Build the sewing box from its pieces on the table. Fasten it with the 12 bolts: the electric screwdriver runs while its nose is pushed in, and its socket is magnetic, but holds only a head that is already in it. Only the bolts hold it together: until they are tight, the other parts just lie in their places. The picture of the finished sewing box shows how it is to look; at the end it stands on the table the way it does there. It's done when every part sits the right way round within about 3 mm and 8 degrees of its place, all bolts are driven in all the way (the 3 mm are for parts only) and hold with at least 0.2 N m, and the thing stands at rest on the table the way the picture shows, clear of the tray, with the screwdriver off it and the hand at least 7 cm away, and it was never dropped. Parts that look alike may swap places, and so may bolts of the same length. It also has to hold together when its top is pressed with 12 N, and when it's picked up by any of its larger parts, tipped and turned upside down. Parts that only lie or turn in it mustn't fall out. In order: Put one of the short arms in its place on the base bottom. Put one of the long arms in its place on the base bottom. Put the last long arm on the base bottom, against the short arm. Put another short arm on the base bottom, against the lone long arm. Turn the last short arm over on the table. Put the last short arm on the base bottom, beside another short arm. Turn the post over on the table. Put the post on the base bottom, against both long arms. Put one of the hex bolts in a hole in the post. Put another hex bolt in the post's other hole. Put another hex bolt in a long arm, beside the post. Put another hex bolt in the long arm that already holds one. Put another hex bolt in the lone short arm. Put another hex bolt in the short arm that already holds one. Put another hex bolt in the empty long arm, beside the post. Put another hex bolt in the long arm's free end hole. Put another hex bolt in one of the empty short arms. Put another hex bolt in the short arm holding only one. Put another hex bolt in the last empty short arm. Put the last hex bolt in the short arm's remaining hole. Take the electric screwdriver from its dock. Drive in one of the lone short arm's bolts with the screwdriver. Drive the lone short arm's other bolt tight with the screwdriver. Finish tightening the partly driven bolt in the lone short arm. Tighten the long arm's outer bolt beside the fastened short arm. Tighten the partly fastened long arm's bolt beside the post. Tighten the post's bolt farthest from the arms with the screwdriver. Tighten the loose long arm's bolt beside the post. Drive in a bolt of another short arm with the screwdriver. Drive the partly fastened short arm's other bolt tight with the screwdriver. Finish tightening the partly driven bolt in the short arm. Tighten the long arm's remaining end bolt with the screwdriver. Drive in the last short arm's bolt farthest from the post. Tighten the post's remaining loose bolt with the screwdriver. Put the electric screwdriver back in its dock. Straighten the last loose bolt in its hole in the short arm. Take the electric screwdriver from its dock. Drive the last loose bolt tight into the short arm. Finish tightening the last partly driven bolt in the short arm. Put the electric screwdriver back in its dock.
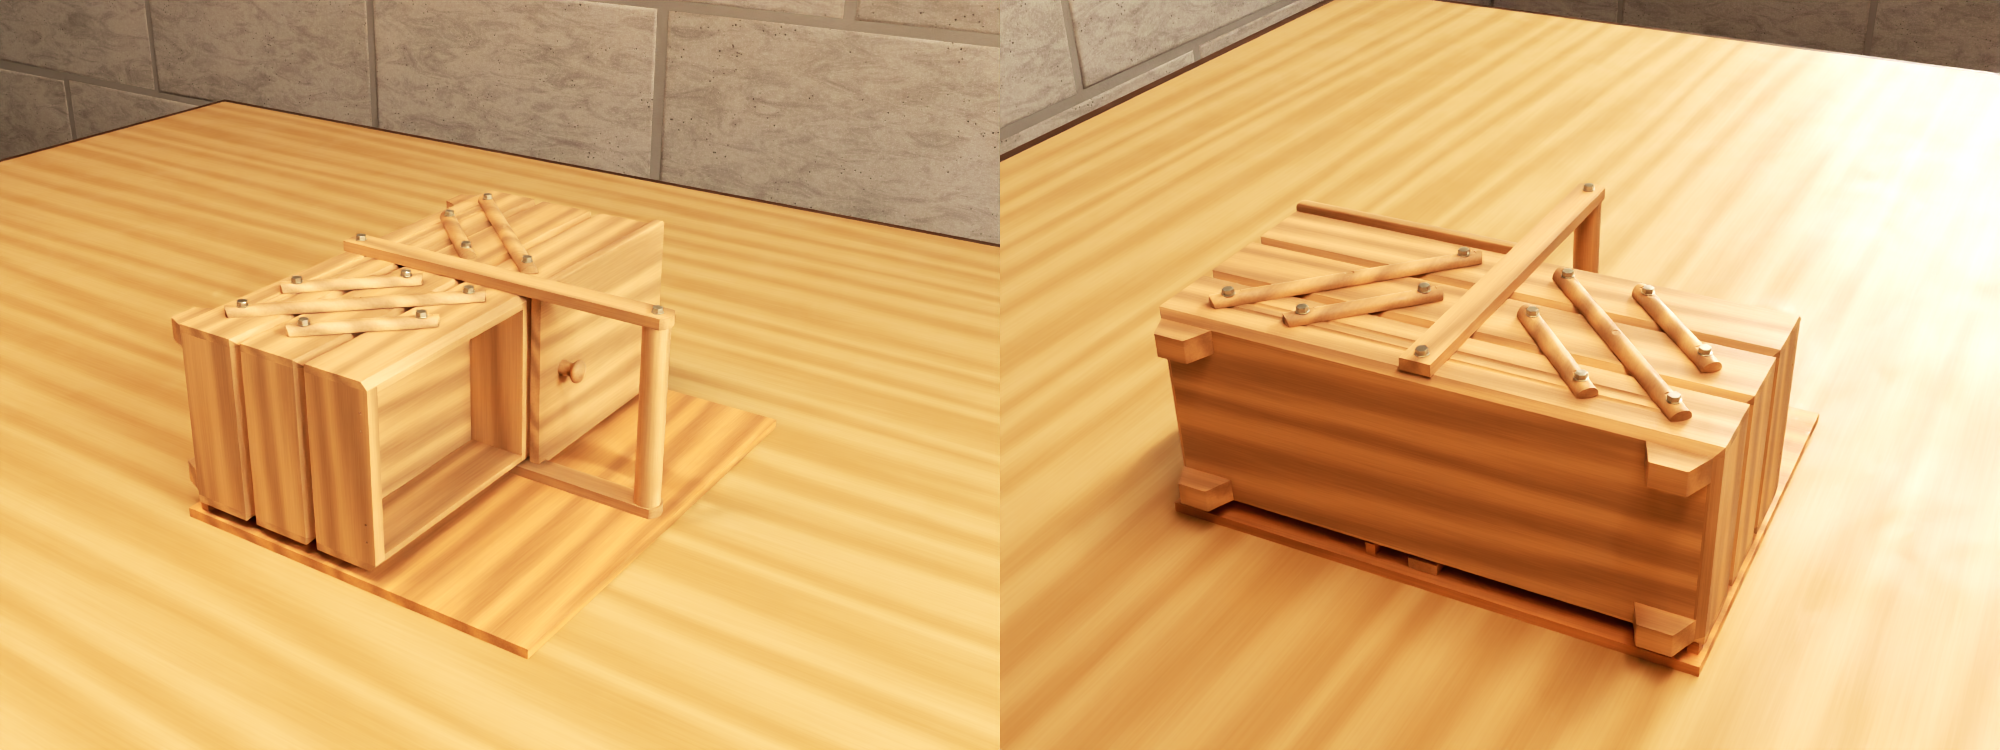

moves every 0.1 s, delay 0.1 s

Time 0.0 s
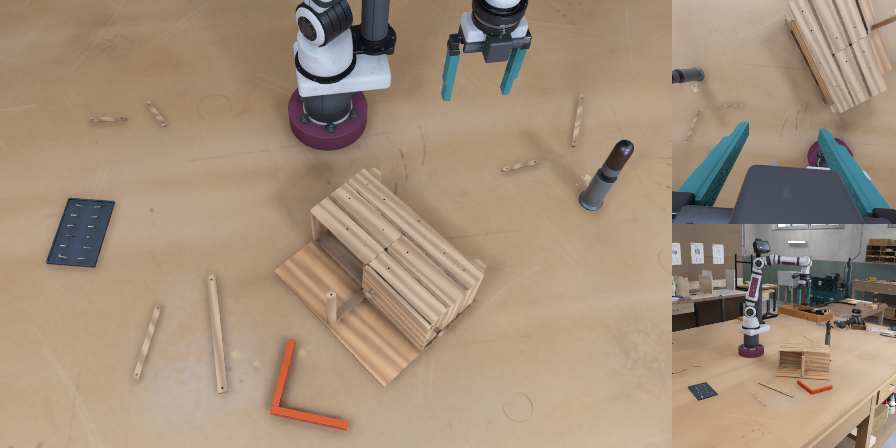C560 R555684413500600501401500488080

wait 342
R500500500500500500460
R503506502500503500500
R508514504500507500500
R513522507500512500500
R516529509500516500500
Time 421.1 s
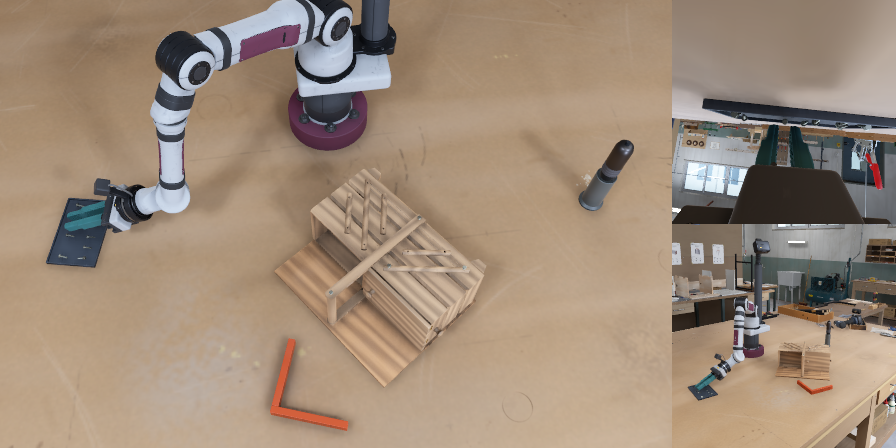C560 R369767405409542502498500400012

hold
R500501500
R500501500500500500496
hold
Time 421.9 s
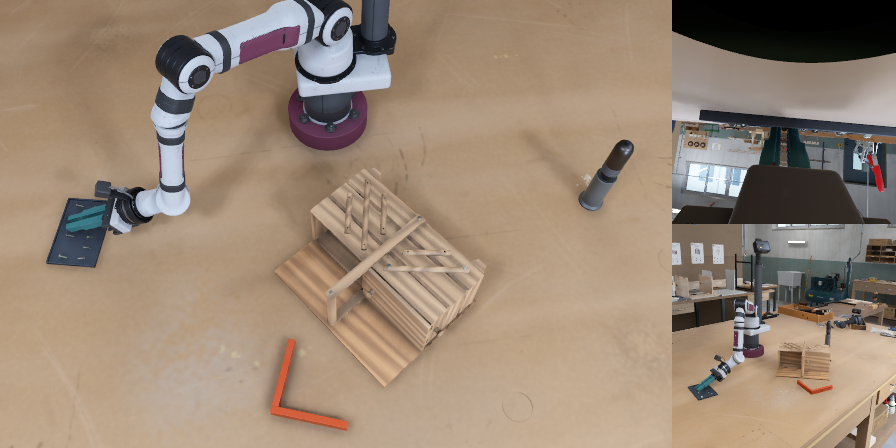C560 R369769405409542502498500400006

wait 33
R500500499
R500495499
R501488499
R506481497499501498500
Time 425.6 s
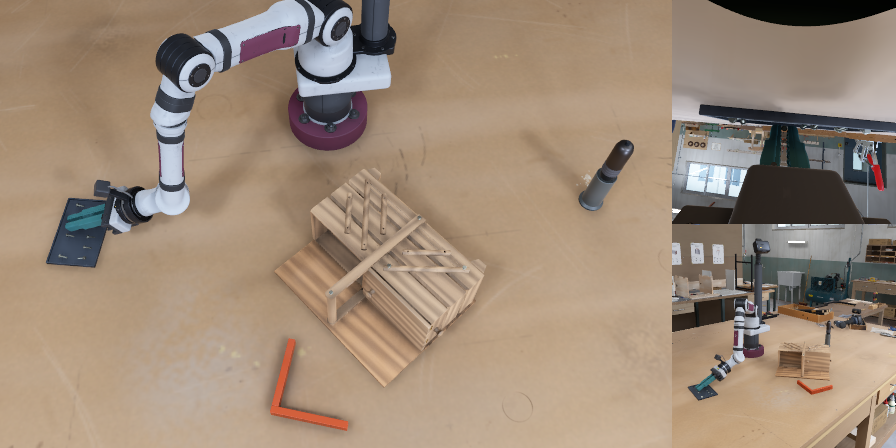C560 R369766405409542502498500400006

R512475493498502496500
R522471487497504493500
R530470482496506491500
R534470479495506489500
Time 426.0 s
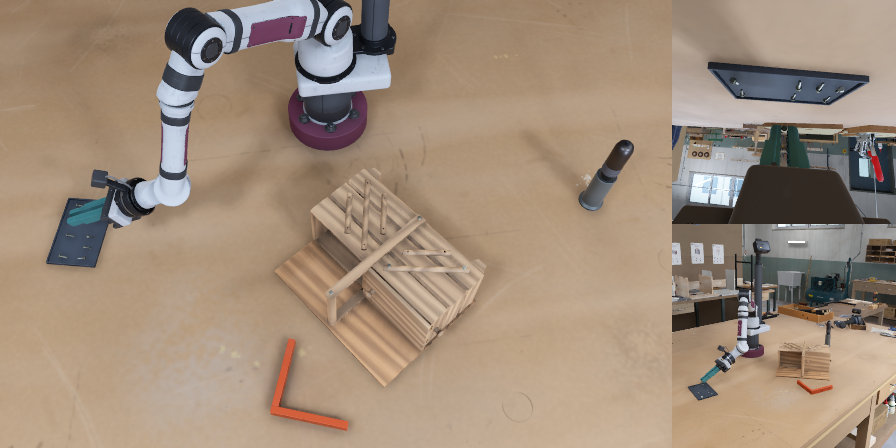C560 R378754399414551505492496400006

R534469478494506489500
R534469478494507489500
R534470478494507489500
R537472479494507488500
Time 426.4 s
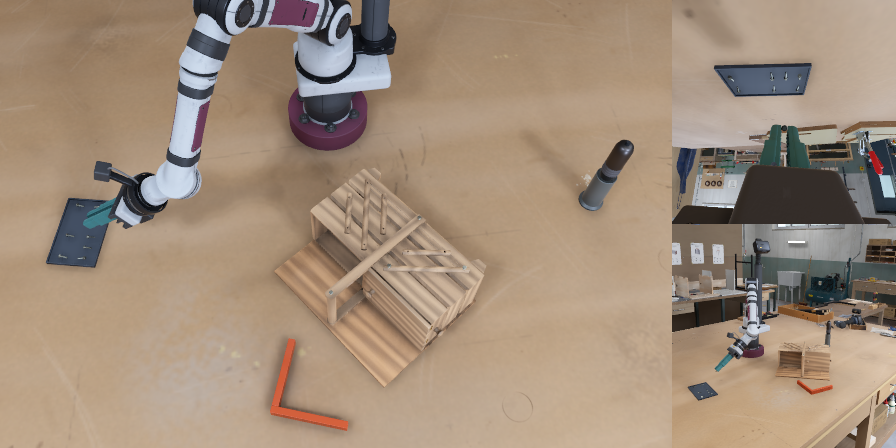C560 R393741390424564507482489402006

R540474479494507488500
R544478480494507488500
R547482481494507487500
R550487483494507487500
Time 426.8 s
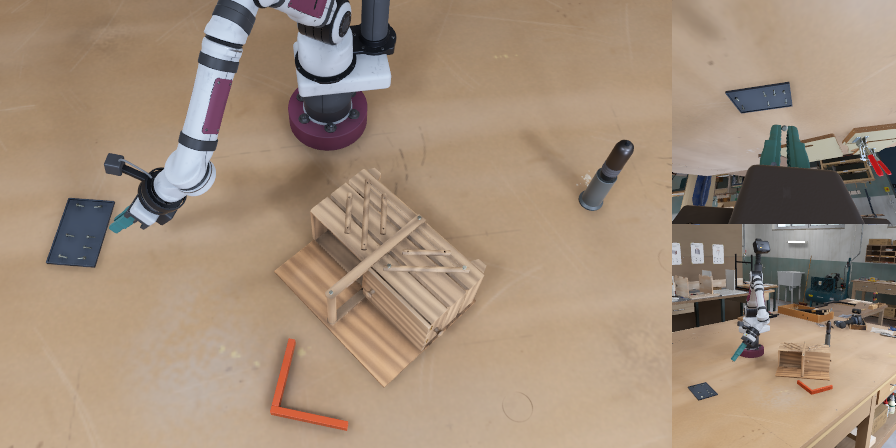C560 R412731382437577507470484406006

R552491485494507487500
R553496487494506487500
R555499487494506487500
R555501488495507487500
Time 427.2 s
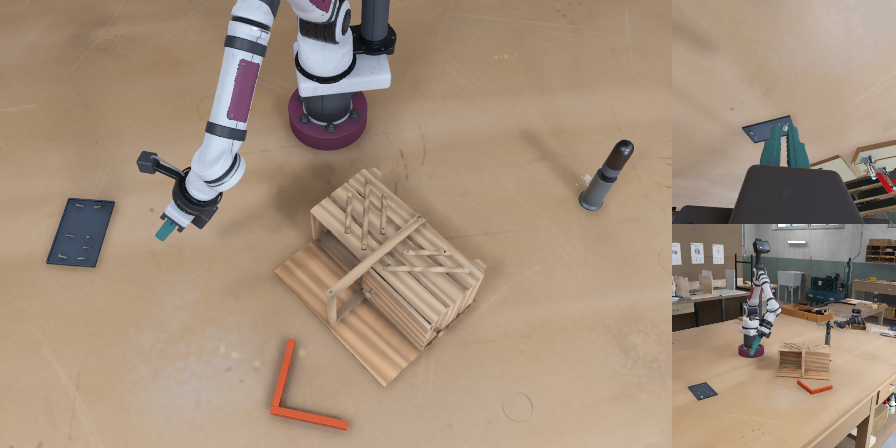C560 R435729376452588505458482411006

R555502489495507487500
R555502490494506488500
R556501491494506488500
R556501491494507487500
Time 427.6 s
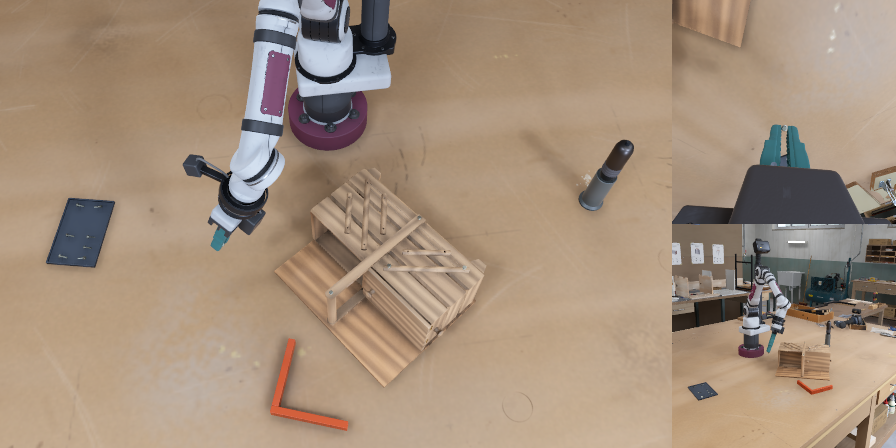C560 R459729372467595501447483417006

R556501492494507487500
R556501494494506487500
R556501496494506487500
R557501498494507486500
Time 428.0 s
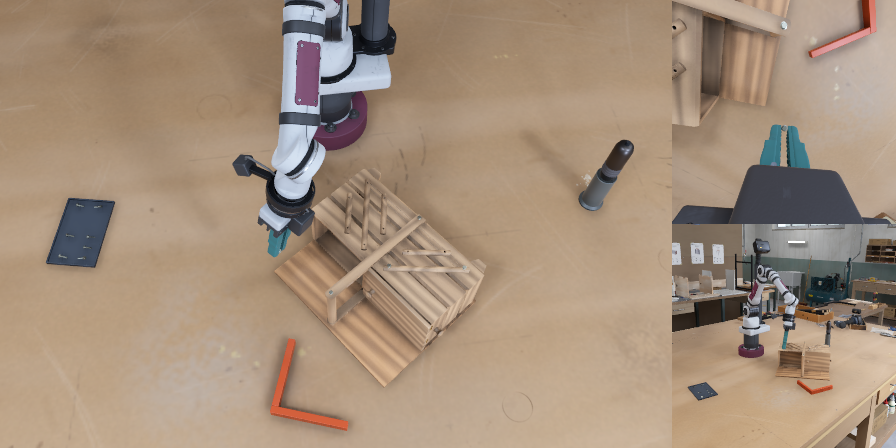C560 R482729369484599495437486424006

R556501500494507486500
R556501502494506487500
R557500505495506487500
R556500508495506487500
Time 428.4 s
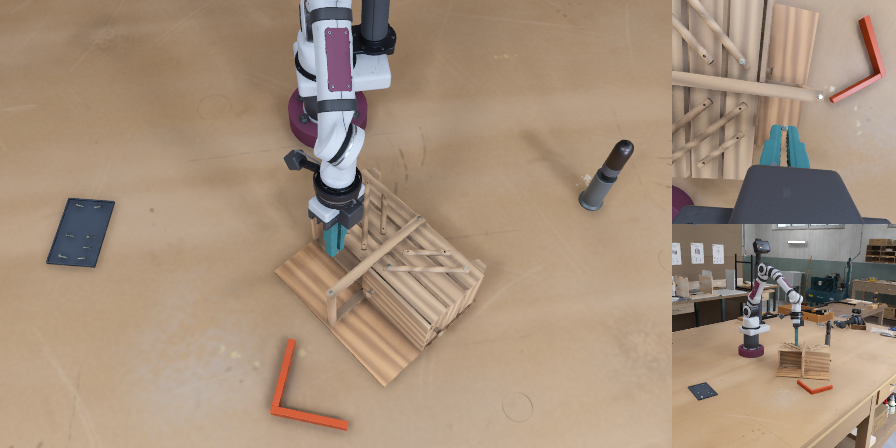C560 R507729370500599487428491432006

R554500510494506487500
R550502510495506488500
R543505508496505489500
R528511505497503493500
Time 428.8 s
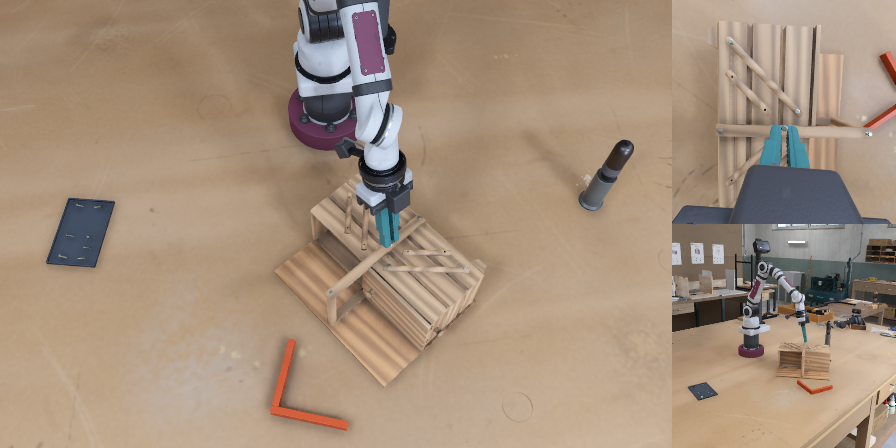C560 R525730374512597480422497438006

R514515503499501496500
R505511501
hold
hold
